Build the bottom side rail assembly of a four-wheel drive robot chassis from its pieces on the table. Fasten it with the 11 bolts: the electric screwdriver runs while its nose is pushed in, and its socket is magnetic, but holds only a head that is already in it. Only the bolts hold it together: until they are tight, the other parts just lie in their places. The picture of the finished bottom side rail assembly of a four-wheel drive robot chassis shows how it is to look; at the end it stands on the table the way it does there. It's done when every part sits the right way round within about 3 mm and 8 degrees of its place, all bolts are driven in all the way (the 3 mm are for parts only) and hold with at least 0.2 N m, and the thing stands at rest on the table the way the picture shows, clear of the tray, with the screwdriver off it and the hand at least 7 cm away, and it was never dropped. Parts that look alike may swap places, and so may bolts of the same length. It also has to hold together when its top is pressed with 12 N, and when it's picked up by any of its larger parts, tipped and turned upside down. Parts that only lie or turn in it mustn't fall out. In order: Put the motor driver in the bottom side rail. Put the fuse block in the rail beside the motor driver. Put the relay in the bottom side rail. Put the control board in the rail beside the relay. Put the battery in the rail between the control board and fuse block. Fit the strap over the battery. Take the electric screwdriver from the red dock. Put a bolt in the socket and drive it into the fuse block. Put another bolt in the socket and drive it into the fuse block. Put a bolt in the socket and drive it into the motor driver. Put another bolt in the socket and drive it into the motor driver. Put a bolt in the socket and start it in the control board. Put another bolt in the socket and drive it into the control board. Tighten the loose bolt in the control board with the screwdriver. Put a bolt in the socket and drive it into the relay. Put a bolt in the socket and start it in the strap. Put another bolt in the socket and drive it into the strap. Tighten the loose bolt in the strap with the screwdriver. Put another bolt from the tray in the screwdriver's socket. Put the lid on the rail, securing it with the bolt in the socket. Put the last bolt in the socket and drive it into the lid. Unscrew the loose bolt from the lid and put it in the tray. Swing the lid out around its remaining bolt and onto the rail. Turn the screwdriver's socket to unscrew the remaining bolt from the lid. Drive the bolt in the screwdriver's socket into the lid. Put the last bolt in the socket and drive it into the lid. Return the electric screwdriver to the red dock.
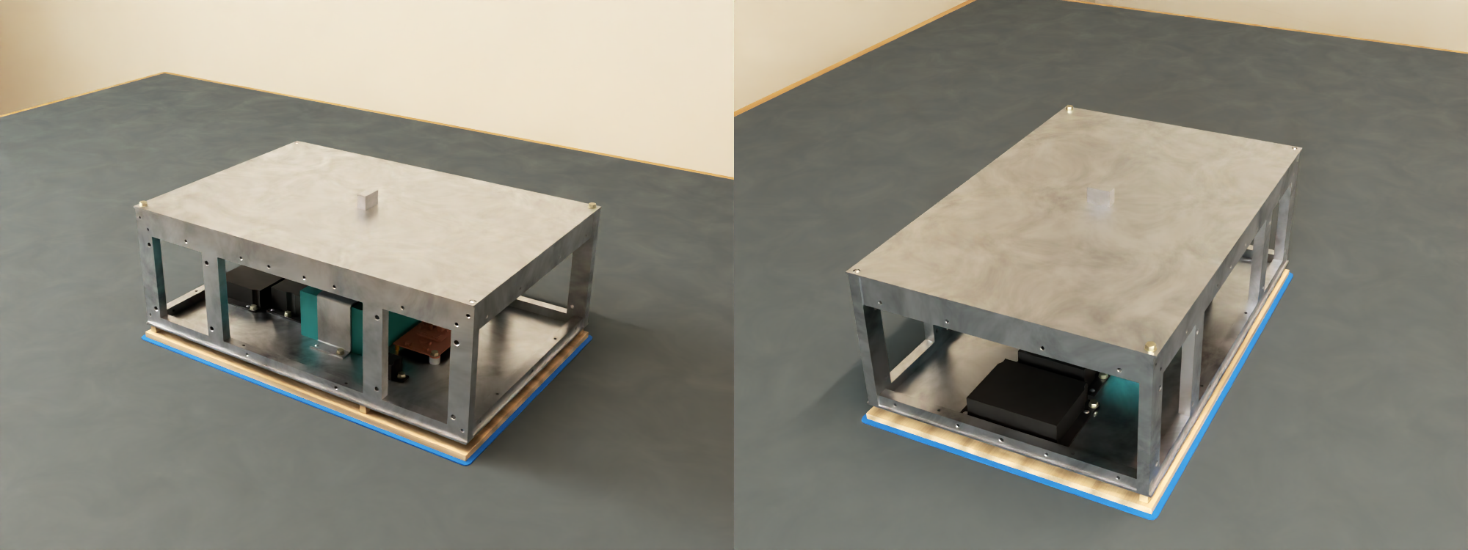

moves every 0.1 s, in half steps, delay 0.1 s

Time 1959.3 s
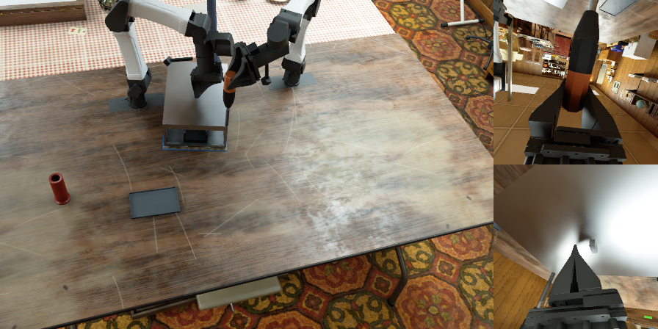C551 R484795556514594470516528595000 L509753526413531461541501409034

hold
hold
hold
hold
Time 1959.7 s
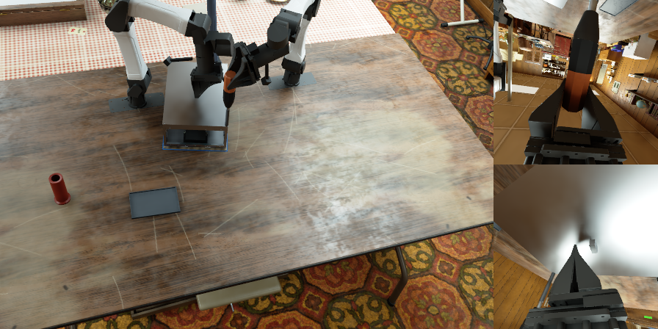C551 R484795556514594470516528595000 L509753526413531461541501409034

hold
hold
hold
hold
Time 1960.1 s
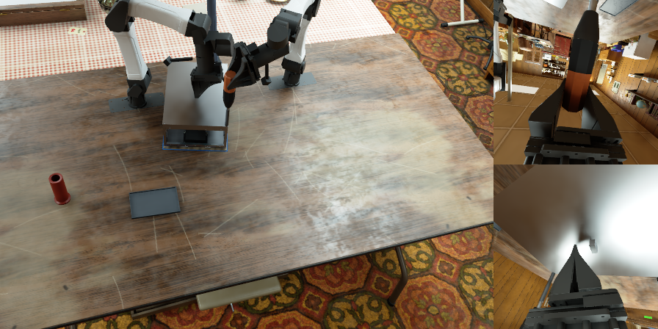C551 R484795556514594470516528595000 L509753526413531461541501409034

hold
hold
hold
hold
